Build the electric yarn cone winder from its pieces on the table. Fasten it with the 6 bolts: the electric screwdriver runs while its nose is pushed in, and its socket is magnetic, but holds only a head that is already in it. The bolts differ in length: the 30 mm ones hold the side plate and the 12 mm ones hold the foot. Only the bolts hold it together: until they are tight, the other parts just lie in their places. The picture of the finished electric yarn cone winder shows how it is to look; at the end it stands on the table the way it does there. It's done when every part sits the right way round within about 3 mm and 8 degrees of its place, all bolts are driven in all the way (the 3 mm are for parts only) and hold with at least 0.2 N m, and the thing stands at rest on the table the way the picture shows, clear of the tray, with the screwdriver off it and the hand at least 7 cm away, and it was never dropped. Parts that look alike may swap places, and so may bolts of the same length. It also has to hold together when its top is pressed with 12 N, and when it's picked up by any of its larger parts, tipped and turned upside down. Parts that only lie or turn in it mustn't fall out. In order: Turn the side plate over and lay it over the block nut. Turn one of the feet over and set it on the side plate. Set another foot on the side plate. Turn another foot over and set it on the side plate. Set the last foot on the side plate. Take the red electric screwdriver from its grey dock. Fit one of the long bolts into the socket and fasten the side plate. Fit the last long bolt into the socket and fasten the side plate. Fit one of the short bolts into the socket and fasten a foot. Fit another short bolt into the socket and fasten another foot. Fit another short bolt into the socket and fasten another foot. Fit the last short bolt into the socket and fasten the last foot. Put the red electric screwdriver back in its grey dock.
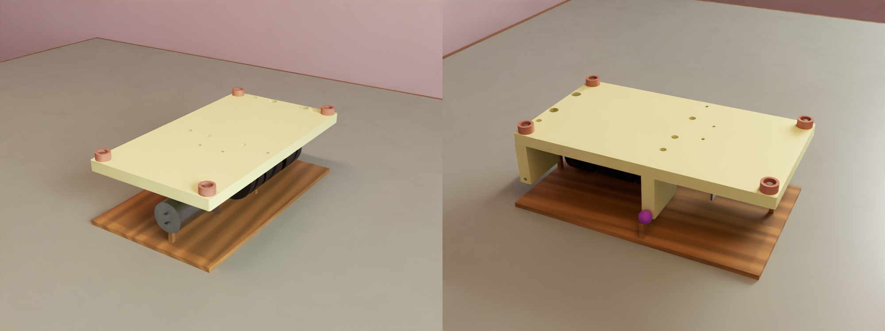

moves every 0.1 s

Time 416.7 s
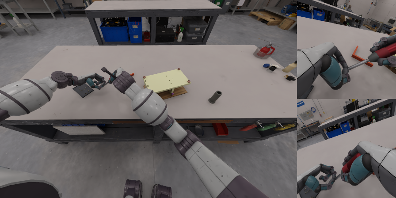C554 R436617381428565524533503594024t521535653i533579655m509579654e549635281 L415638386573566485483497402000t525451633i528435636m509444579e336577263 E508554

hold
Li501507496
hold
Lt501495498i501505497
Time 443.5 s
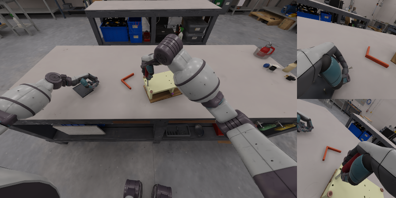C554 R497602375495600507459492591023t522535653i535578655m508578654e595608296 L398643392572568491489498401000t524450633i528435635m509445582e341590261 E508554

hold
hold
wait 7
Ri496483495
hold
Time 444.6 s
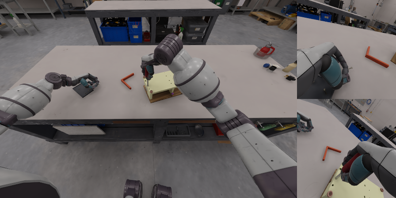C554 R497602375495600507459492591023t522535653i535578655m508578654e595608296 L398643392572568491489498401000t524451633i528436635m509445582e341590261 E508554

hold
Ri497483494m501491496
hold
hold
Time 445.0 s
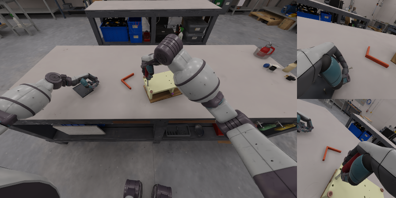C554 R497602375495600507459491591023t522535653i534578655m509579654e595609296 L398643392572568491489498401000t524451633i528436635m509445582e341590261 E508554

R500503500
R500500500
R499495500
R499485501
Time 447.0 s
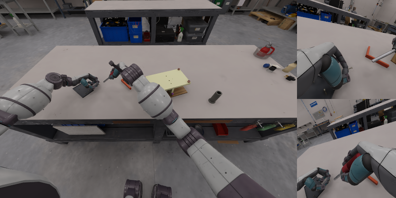C554 R437613386423562516521501598024t522535653i534579655m509579654e552633284 L399644392572568491489498401000t524451633i528436635m509445582e341590260 E508554

R473522502500508505500e487503497
R480516503e499495507
R488511502t504527491e502494508
R494504501
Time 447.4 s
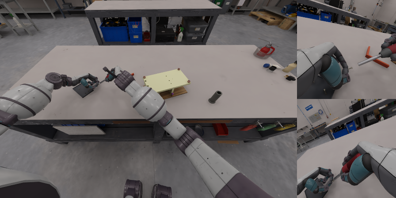C554 R429619387422559520526501597024t522535653i534579655m509579654e549632284 L399644392572568491489498401000t524451633i528436635m509445582e341590260 E508554

hold
hold
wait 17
Lm500500501
L503497499t501494496i501504498m499500500
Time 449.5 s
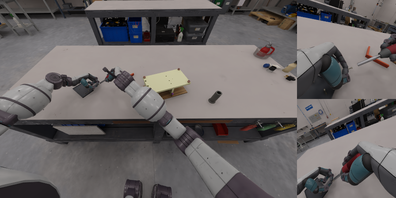C554 R429619387422560520526501597024t522535653i534579655m509579654e549632284 L399644392572568491489498401000t524451633i528436635m509445583e341591260 E508554

L506495498500500501500t501493496i501505498m500500498
L507493497t501492495i501506497m500499497
L506493497
L505494498m500499498
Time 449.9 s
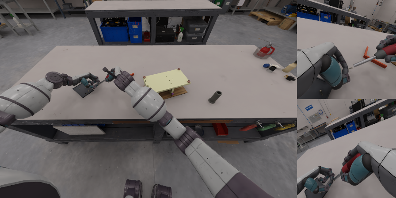C554 R429619387422560520526501597024t522535653i534579655m509579654e549632284 L401642391572569491489498401000t524451633i528436635m509444580e340589260 E508554

L504494500
L504495500i501505498
hold
Lt501495498i501503499m500501500
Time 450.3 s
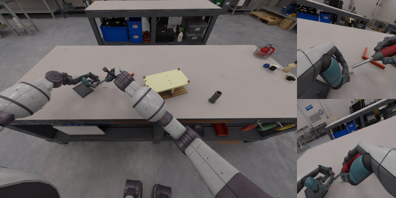C554 R429619387422560520526501597024t522535653i534579655m509579654e549632284 L402640391572569491489498401000t524450633i528437635m509444579e339588260 E508554

Lm500501501
L501500499m500501502
L502500499i500502499m500500503
L502500500t501496498i500501499m500500503
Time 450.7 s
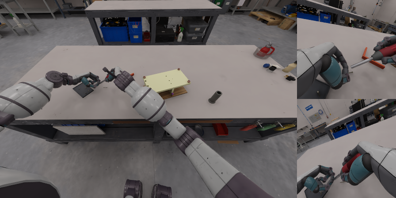C554 R429619387422560520526501597024t522535653i534579655m509579654e549632284 L403640391572569491489498401000t524450633i529437635m509445581e339588260 E508554

Lm500501503
L501500501i500502499m500501503
L500499501t500495497i500503498m500500501
L500498500m500499499
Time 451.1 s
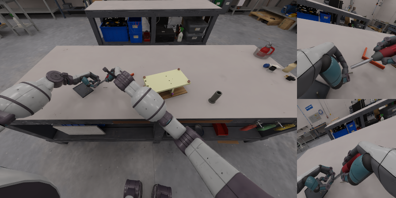C554 R429619387422560520526501597024t522535653i534579655m509579654e549632284 L403640391572569491489498401000t524450633i528436635m509445584e340588260 E508554

hold
L501498499t501495497i501504498m500500498
L502499499m500500498
L502499498
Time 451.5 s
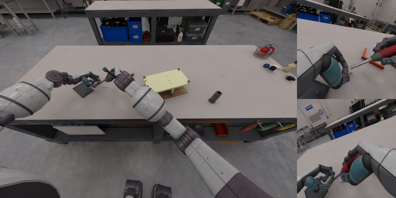C554 R429619387422560520526501597024t522535653i534579655m509579654e549632284 L403639391572569491489498401000t524450633i528436635m509445582e339587260 E508554

L502500498
L503500500
L503500502
L502499502
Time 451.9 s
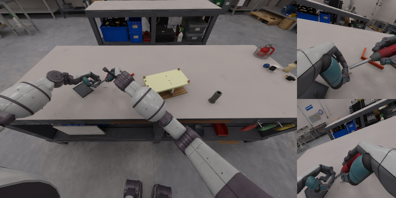C554 R429619387422560520526501597024t522535653i534579655m509579654e549632284 L404639391572569491489498401000t524450633i528436635m509445581e340588260 E508554

L500498502
L500497501
L499497500
L500498499
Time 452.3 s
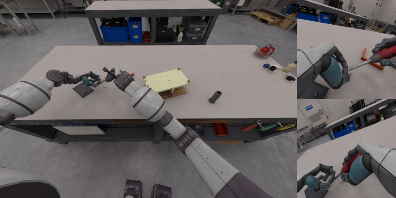C554 R429619387422560520526501597024t522535653i534579655m509579654e549632284 L404638392572569491489498401000t524450633i528436635m509445581e340587260 E508554

L500499497
L502500497
L502500497
L503501499
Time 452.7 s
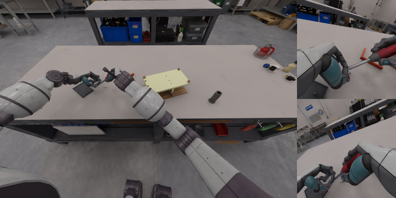C554 R429619387422560520526501597024t521535653i534578655m509579654e549632284 L405638391572569491489498401000t524450633i528436635m509445581e339587260 E508554

L503501501
L503501502
L501500503
L500498502
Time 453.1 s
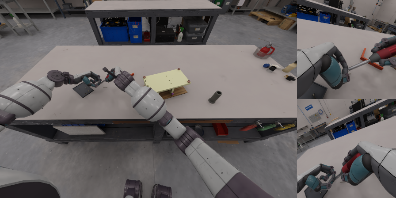C554 R429619387422560520526501597024t521535653i534578655m509579654e549632285 L405639392572569491489498401000t524450633i528436635m509445581e340588260 E508554

L499496501t501494497i501506497m500500499
L499496499t501495497i500504498
L499497497
L501500497m500500501
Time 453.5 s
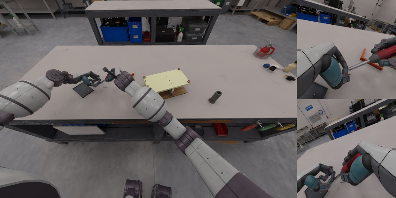C554 R429619387422559520526501597024t521535653i534578655m509579654e549632284 L405638391572569491489498401000t524450633i528436635m509445580e339587260 E508554

L502501498e499497501
L503500500
L503498501
L504498501
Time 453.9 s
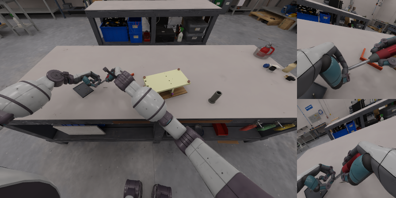C554 R430619387422560520526501597023t521535653i534578655m509579654e549632284 L406638391572569491489498401000t524450633i528436635m509445581e339586260 E508554

L504497500
R498500499499500500500 L504497499
L504497499
hold
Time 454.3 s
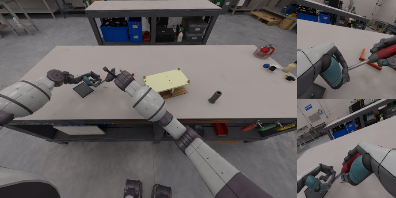C554 R430618387422560520526502596023t521535653i534578655m509579654e549632285 L407638391572569491489498401000t524450633i528436635m509445581e339586260 E508554

Li501505498
Rt506527492 Lt501495498
Lt501497498i501502499m500500502
Lt501496498i501504498
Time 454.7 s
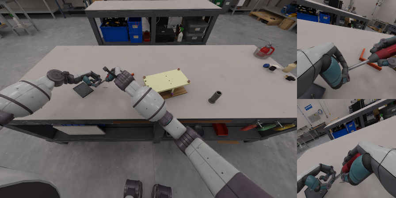C554 R430618387422560520526502596023t522535653i534578655m509579654e549632285 L407637391572569491489498401000t524450633i528436635m509445582e339586260 E508554

Lt501498499i500501500m500501504
Lt500497498i500504498
Lt500498499i500501500m500501503
Lt501496498i501504498
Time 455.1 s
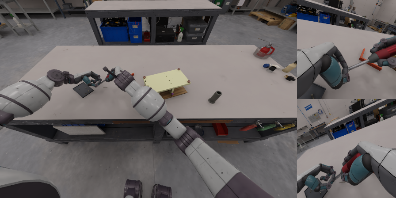C554 R430618387422560520526502596024t522535653i534578655m509579654e549632285 L407637391572569491489498401000t524450633i528436635m509446586e339586260 E508554

Lt500498499i500501500
L502498501
L502498502t501496498i501504498
L502498501t501498498i500501499
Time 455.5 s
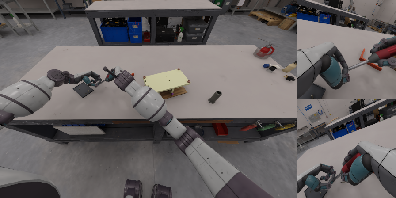C554 R430618387422560520526502596024t522535653i534578655m509579654e549632285 L407637391572569491489498401000t524450633i528436635m509446587e339586261 E508554

Lt501496498i501504498
L501497498t501497499i500501500
Lt501496499i501504499
L502498498t501497499i500501500
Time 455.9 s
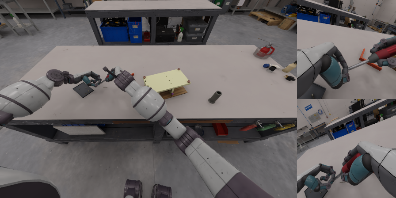C554 R430618387422560520526502596024t522535653i534578655m509579654e549632285 L406637391572569491489498401000t524449634i528436635m509446587e339586260 E508554

Lt501497498i501504498
Ri497484495 L503499499t501499499i500500499m500500501
L503499500t501497498i501504498
Lt500498498i500501499m500500501
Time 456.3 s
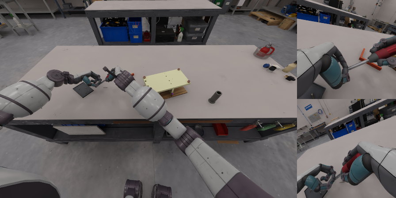C554 R430618387422560520526502597024t522535653i534579655m509579654e549632285 L407638391572569491489498401000t524449633i528436635m509446587e339586260 E508554

L503499501t501497498i501504498
Li500503499m500499499
L502498501t501496498
Li501504499m500500498
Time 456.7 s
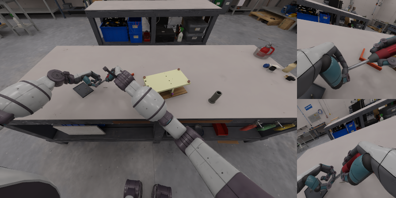C554 R430618387422560520526502596024t522535653i534579655m509579654e549632285 L407638391572569491489498401000t524450633i528436635m509445587e339586260 E508554

L502497499t500497498i500502499m500500499
Rt504527491 Li501504498
Lt500497499i500501500
Lt501496498i501504498
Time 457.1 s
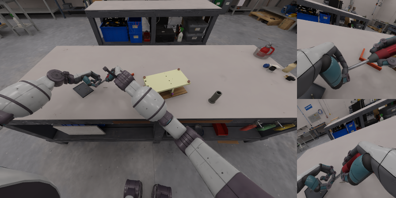C554 R430618387422560520526502596024t522535653i534579655m509579654e549632285 L407637391572569491489498401000t524450633i528436635m509445586e339586260 E508554

Lt500497498i500502499m500500501
Lt501497498i501504498
Li500502500
L501499500i501504498
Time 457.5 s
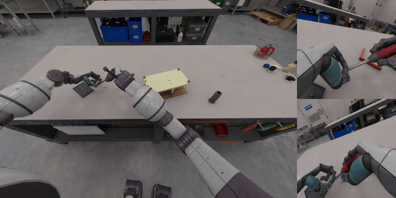C554 R430618387422560520526502596024t522535653i534579655m509579654e549632285 L407637391572569491489498401000t524450633i528436635m509446586e339586260 E508554

Rm499491497 L498501500i500502499
L495503501m500500499
L492505502
L491507502m500500498
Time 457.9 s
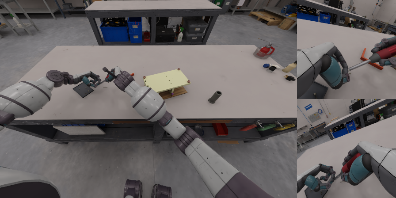C554 R429619387422560520526502597024t522535653i534579655m508579654e549632285 L404639391572569491489498401000t524450633i528436635m509445586e339587260 E508554

L491507501
L493505500
Lt500498499i500501500m500500501
L499500500
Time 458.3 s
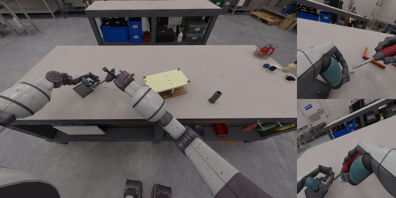C554 R429619387422560520526502597024t522535653i534579655m508579654e549632285 L402641392572569491489498401000t524450633i528436635m509446585e340588260 E508554

hold
hold
Lt501498499m500500501
hold
hold
Lm500500501
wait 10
Rt504527492
hold
hold
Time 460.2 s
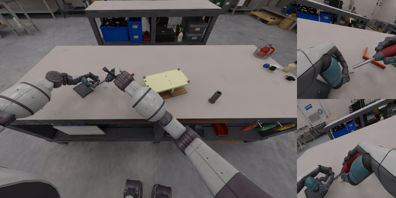C554 R429619387422560520526502597024t521535653i534579655m508579654e549632285 L402641392572569491489498401000t524450633i528436635m509446587e340588260 E508554

hold
Rt504527491
hold
hold
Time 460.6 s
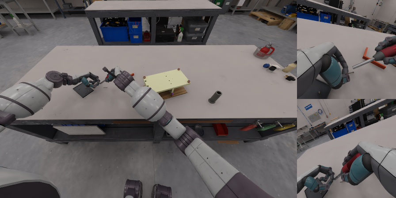C554 R429619387422560520526502597024t521535653i533579655m508579654e549632285 L402641392572569491489498401000t524450633i528436635m509446587e340588260 E508554

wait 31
Ri497483494
hold
hold
hold
hold
hold
hold
hold
hold
hold
hold
hold
hold
hold
hold
hold
hold
hold
hold
hold
hold
hold
hold
hold
hold
hold
R503497500 L500500500500500502500
R507494500500499500500 L501499500501500505500
R513487500500497500500 L502497499502499510500
R520480499500496500500e522493510 L504497499503498516500
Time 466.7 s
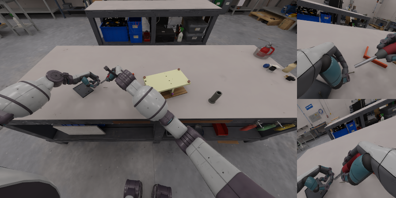C554 R432617387422560519524502597024t521535653i533579655m508579654e551632285 L402641392567574492489499401000t524450633i528436635m509446587e339585260 E508554

R528473498500495500500 L506496499503497521500t500499499i500500499m500500501
R537472496500493500500 L508497498503497524500t500502499i499496500m500500503
R540477496500492500500e543488506 L509496499503496525500t500505500i499493501m500501504
R539487496500493500500 L511497500503496525500t500506500i499493501m500501504
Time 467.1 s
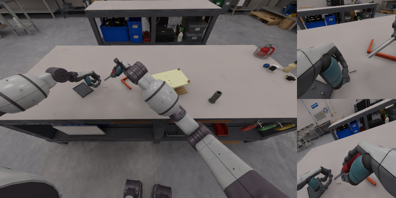C554 R445607385421560512516501599024t521535653i533579655m508579654e565628288 L404640391542591497494500400000t524451633i528433635m509446590e334573263 E508554

R530494497500494500500 L511499502502495524500m499500503
R521497498500496500500e525494500 L511502502501495523500
R511497499500497500500 L508505502500496517500
L505509501500498509500
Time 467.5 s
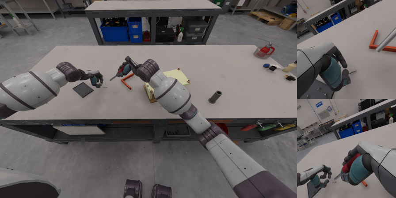C554 R454605384420560508511501599024t521535653i533579655m508579654e575625288 L406641392514599501500501400000t524456633i527428636m508446593e338578268 E508554

R501499500 L501509500
L500505500500500501500
hold
hold
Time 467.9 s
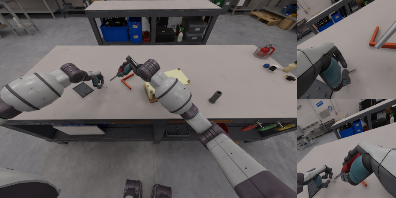C554 R454605384420560507510501599024t521535653i533579655m508579654e576625288 L407643392511599501501501400000t524456633i527428636m508446593e339580268 E508554

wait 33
Rt505527491
hold
hold
hold
hold
hold
hold
hold
hold
hold
hold
L501502499
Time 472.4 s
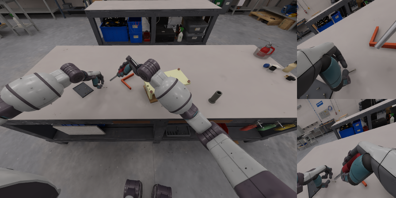C554 R454605384420560507510501599024t521535653i533579655m508579654e576625288 L407643392511599501501501400000t524456633i527428636m508446593e339580268 E508554

L504507499
L507513499
L509516500
L508516500
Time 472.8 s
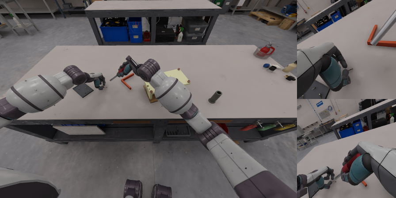C554 R454605384420560507510501599024t521535653i533579655m508579654e576625288 L409647392511599501501501400000t524456633i527428636m508446593e340583269 E508554

L505513500
L501508500
hold
hold
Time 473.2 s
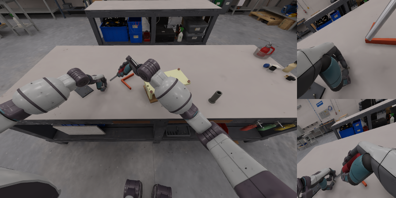C554 R454605384420560507510501599024t521535653i533579655m508579654e576625288 L410651392511599501501501400000t524456633i527428635m508446593e342585269 E508554

hold
hold
Lt501500501i500499500
hold
hold
hold
hold
hold
hold
hold
hold
Lt500501500
hold
hold
hold
Lt500501501
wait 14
Lt501501501
hold
hold
hold
Rm501490496
hold
hold
hold
hold
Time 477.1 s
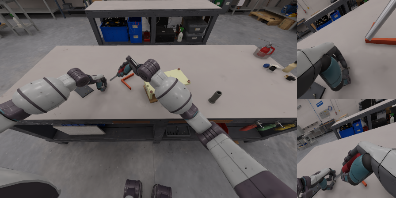C554 R454605384420560507510501599024t522535653i533579655m510579654e576625288 L410651392511599501501501400000t524456633i527427635m508446593e342585269 E508554

Lt500499501i500502500
Lt500496500i501505500
hold
Lt500496500i501505500
Lt500496500i500504500
